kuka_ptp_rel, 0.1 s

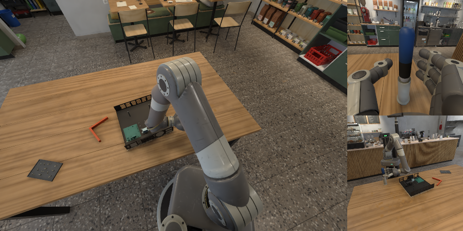R joints -42 50 10 117 -106 123 -142, 445 90 152, 35 -94 -6, -94 -35 0, 60, tips 0 -43 176, 30 40 178, 0 41 178, -30 40 178. Torso joints 691. Base. Head 12 56. Camera 10 172 789, 55 12 -83, 21 -98 0

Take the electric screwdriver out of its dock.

PTP_REL {A1 0.20, A2 -0.20, A3 0.12, A4 0.14, A5 0.12, A6 -0.29, A7 -0.08}
GRIP(54.7)
